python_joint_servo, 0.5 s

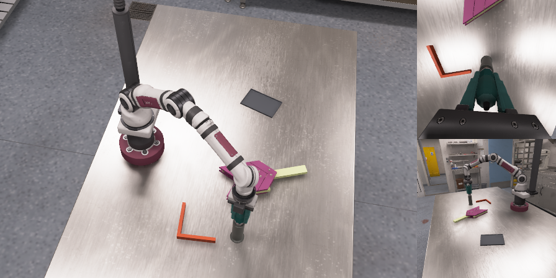R joints 35 49 64 -23 80 43, 419 -297 141, -1 0 -100, 98 -19 -1, 30. Camera 445 -1022 1514, -11 59 -80, 98 19 1
arm.servo_j([0.614, 0.851, 1.118, -0.401, 1.391, 0.754])
arm.gripper.move(0.030)

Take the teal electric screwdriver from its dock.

arm.servo_j([0.614, 0.799, 0.944, -0.513, 1.680, 0.640])
arm.gripper.move(0.000)
